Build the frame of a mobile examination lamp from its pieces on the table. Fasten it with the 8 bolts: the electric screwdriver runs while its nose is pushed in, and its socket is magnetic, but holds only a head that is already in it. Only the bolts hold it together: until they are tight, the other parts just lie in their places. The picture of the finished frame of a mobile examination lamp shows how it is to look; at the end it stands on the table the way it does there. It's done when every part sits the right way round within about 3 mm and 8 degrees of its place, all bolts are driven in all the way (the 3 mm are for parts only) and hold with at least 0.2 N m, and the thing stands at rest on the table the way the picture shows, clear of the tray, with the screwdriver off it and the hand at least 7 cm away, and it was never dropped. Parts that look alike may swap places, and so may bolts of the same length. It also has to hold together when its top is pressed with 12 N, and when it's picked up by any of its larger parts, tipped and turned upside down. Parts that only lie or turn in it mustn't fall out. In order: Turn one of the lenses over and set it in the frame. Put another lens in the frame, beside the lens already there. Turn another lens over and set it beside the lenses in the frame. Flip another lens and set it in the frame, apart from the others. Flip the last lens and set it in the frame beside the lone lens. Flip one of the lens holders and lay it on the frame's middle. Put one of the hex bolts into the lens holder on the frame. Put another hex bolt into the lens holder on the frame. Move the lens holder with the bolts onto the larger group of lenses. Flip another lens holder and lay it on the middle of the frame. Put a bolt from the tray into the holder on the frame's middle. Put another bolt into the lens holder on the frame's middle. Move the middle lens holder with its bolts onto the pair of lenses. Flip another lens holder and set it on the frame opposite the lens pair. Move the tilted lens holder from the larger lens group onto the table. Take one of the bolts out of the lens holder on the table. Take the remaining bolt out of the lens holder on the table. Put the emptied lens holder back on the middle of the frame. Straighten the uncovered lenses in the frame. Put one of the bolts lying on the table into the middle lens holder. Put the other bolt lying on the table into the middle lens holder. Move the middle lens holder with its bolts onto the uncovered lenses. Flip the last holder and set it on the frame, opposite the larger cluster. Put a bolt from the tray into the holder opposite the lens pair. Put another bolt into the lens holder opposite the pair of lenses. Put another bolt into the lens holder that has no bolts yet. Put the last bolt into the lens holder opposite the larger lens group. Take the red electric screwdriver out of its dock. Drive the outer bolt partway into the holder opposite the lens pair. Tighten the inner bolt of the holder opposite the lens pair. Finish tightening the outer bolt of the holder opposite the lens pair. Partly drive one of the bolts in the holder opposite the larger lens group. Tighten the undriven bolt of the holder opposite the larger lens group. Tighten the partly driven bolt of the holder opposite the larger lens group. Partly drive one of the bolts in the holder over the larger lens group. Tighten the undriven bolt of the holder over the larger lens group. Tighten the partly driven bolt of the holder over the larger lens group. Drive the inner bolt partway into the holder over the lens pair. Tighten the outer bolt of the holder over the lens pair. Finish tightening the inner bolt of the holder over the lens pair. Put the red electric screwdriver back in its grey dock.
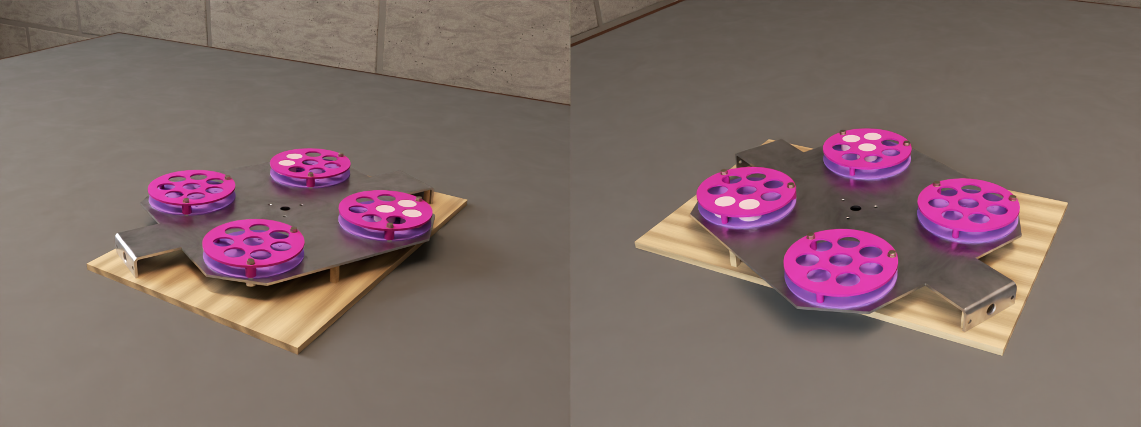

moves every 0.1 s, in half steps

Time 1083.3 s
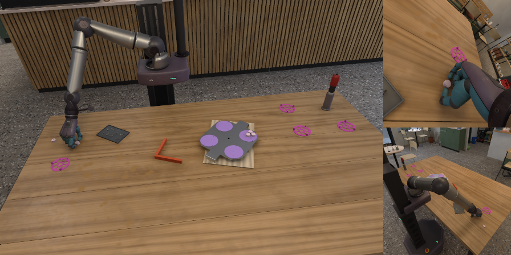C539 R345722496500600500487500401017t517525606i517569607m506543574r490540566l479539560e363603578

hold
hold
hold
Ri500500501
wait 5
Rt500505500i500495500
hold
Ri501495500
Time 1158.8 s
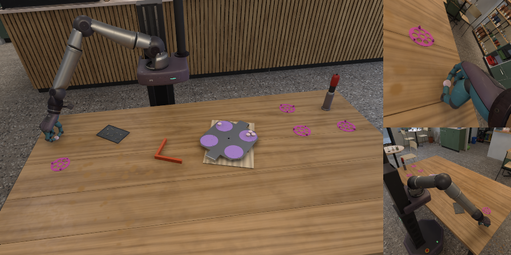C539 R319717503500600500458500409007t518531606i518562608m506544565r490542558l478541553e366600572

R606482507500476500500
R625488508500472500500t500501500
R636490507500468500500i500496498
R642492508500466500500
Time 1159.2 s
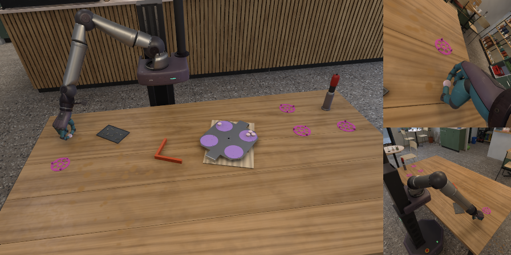C539 R338715504500600500472500404007t518531607i518562608m506544565r490542558l478541553e367595579

R643492510500466500500
R641492511500466500500
R640494510500466500500
R639492511500466500500
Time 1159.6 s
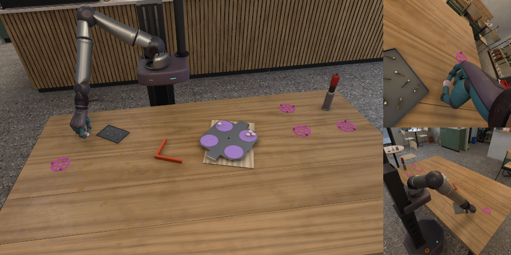C539 R360715505499600500490500400007t518531607i518562608m506544565r490542558l478541553e367593585

R640492510499466498500
R640492510499466498500
R640494510499468498500
R643494510500468500500
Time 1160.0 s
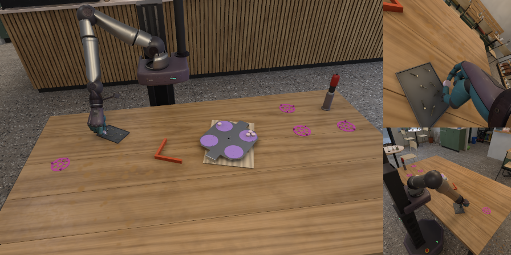C539 R381714506500600500508500400007t518531607i518562608m506544565r490542558l478541553e367592586

R645494509500468500500
R645494509500466500500e503502470
R645494509502466499500
R641494511502466499500
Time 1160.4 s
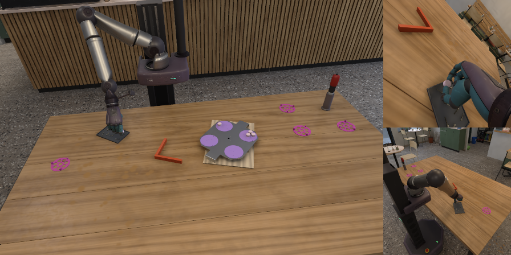C539 R404713507500600500526500403007t518531607i518562608m506544565r490542558l478541553e368592582

R641494511500466500500
R641494511499466498500e507512441
R641494511499468498500
R640494510499468498500
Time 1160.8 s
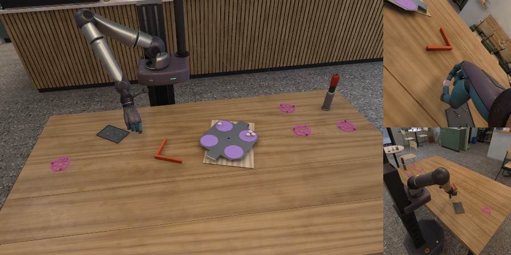C539 R423712508500600500541500409007t518531607i518562607m506544565r490542558l478541553e370593573

R640494510500466500500e526512410
R641494511500466500500
R641496511500466500500
R641496511500468500500
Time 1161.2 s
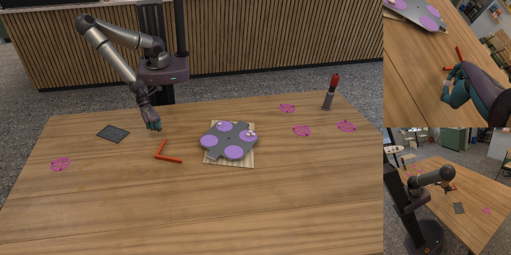C539 R448711509500600500559500419007t518531607i518562607m506544565r490542558l478541553e374595558

R641496511500468500500e564512394
R641494511499466498500
R641494511499466498500
R640494512499466498500
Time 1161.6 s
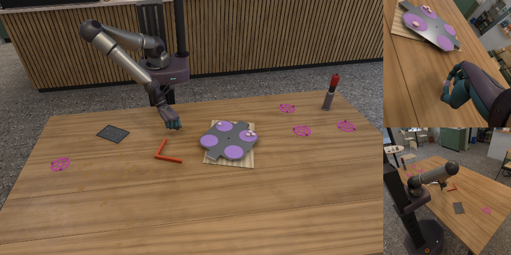C539 R470711510500600500572500431007t518531607i518562607m506544565r490542558l478541553e385596541

R640494512500468500500e608498407
R640494512500468500500
R640494512500468500500
R640494512499466498500e630492438
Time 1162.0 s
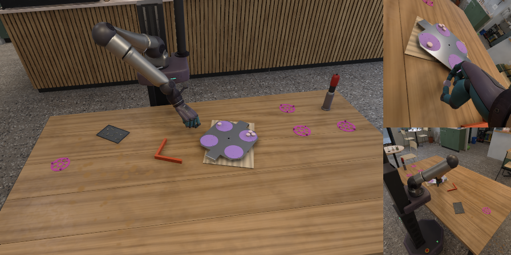C539 R492710511500600500583500445007t518531607i518562607m506544565r490542558l478541553e403595527

R640494512499466498500e634490450
R639492511499468498500e636486463
R631492511500468500500e637484475
R619492510500472500500
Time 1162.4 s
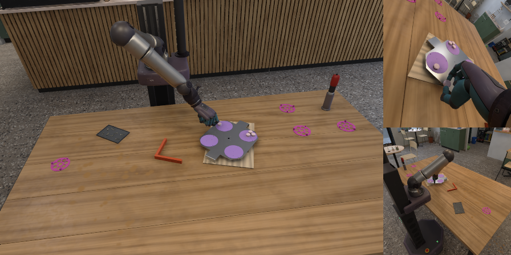C539 R514710512500600500592500461007t518531607i518562607m506544565r490542558l478541553e425593520

R597494508500476500500
R572494507499484498500
R548496505499490498500
R524496502499494498500
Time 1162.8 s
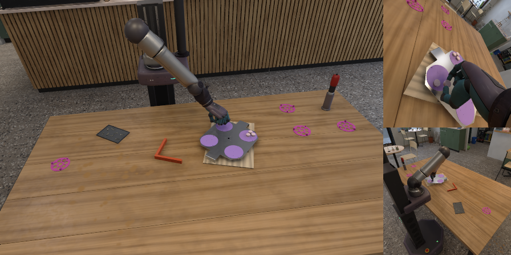C539 R526709513500600500595500469007t518531607i518562607m506544565r490542558l478541553e439591519

hold
hold
hold
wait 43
R498502501
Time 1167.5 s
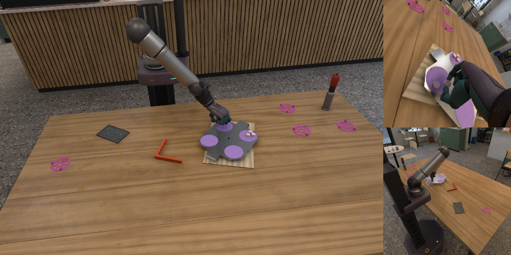C539 R527709513500600500595500470007t518531607i518562607m506544565r490542558l478541553e441591519

R498508501
R498516501501500502500
R498524501
R497528502
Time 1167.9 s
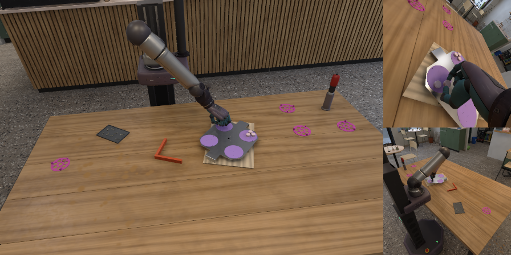C539 R527712513500600500595500470007t518531607i518562607m506544565r490542558l478541553e441592518

R497526502
R497520500
R498512501
R498506501
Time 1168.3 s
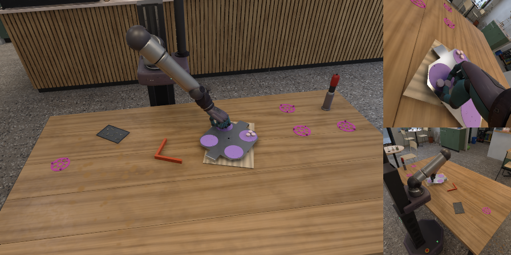C539 R526715513499600500595501470007t518531607i518562607m506544565r490542558l478541553e441597516

hold
R498500501
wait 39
R496500501
hold
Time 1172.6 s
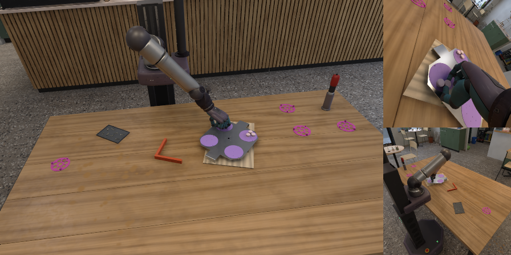C539 R526715513499600500595501470007t518531607i518562607m506544565r490542558l478541553e440597515

hold
R498498501
hold
hold
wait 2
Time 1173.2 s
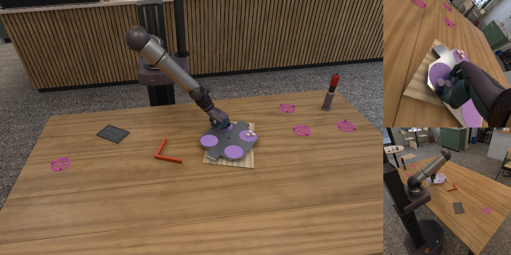C539 R526715513499600500595501470007t518531607i518562607m506544565r490542558l478541553e440597515

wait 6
Rt500501499i500498499
Rt500499500i500501500
Rt500497500i500503500
Rt500495502i500504500
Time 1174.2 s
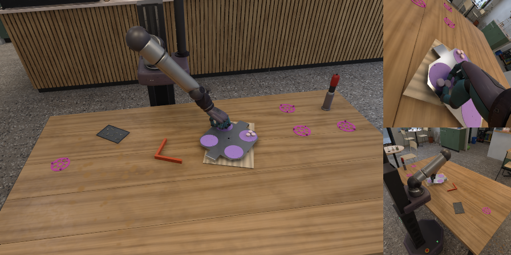C539 R526715513499600500595501470011t518529607i518564608m506544565r490542558l478541553e440597515

Rt499495500i499505500m500499503r500500502l500500502
Rm500500506l501498503
Rm500500506l500498503
Rm500500505r500500502l500499504
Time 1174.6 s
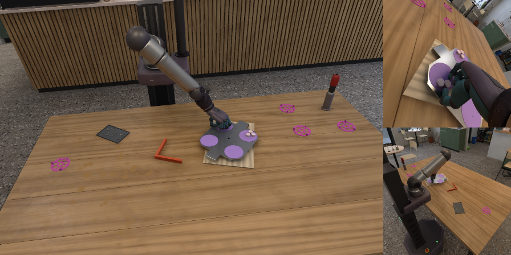C539 R526715513499600500595501470016t517525607i517568608m506544571r490541561l478539556e440597515

Rm500500503
Rt500501500m500500502r500500502
Rr500500502
Rl501500501
Rm500500501r500500502
hold
Rr500499501
Rr500499501
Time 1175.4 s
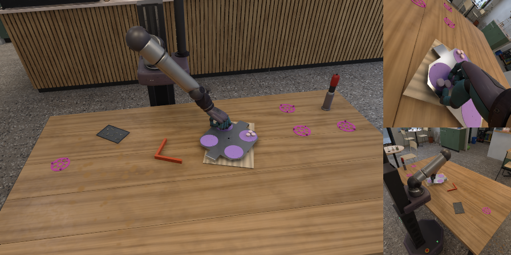C539 R526715513499600500595501470015t517526607i517568608m506544574r490541565l479539560e440597515

hold
hold
hold
hold
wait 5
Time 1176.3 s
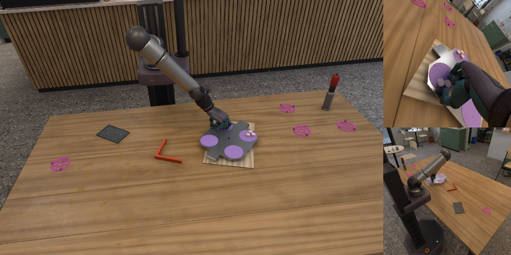C539 R526715513499600500595501470015t517526607i517568608m506544574r490540566l479539560e440597515

hold
hold
hold
hold
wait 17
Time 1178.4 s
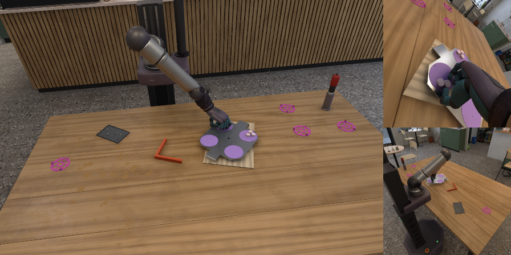C539 R526715513499600500595501470015t517526607i517568608m506544574r490540566l479539560e440597515

hold
hold
hold
hold
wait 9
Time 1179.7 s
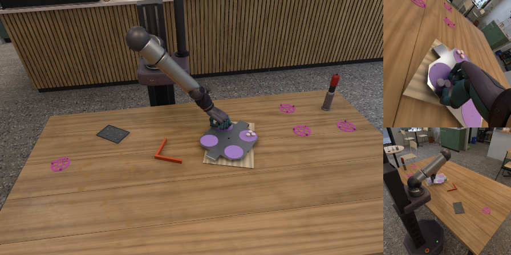C539 R526715513499600500595501470015t517526607i517568608m506544574r490540566l479539560e440597515

hold
hold
hold
hold
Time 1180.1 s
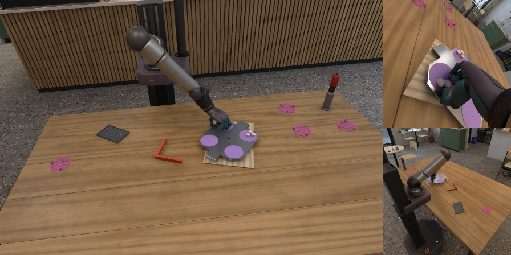C539 R526715513499600500595501470015t517526607i517568608m506544574r490540566l479539560e440597515

hold
hold
hold
hold
hold
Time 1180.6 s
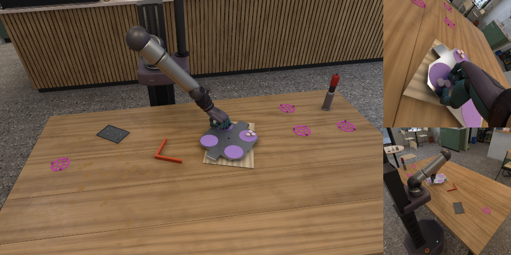C539 R526715513499600500595501470015t517526607i517568608m506544574r490540566l479539560e440597515

hold
hold
hold
hold
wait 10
